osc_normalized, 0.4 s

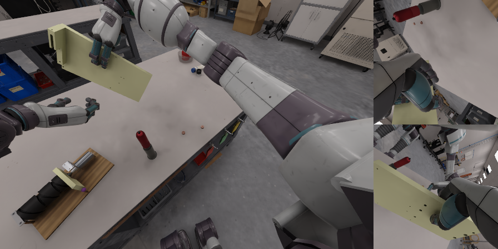R 788 70 349, 12 57 -81, -92 36 12, 8, tips 22 44 153, 30 72 154, 6 73 154. L 699 211 260, 96 -1 -28, 15 87 47, 42, tips 21 -26 153, 30 -89 154, 6 -89 154. Base. Head -24 54. Camera 211 -30 599, 54 -24 -81, -41 -91 0

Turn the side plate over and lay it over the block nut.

[0.000, 0.000, 0.000, 0.000, 0.000, 0.000, 1.00, 0.000, 0.000, 0.000, 0.000, 0.000, 0.000, 0.000, 0.000, 0.000, 0.000, 0.000, 0.000, 0.000, 0.000, 0.000, 0.29, 0.000, 0.000, 0.000, 0.000, 0.000, 0.000, 0.000, 0.000, 0.000, -0.294, 0.411, 0.055, 0.000, 0.000]
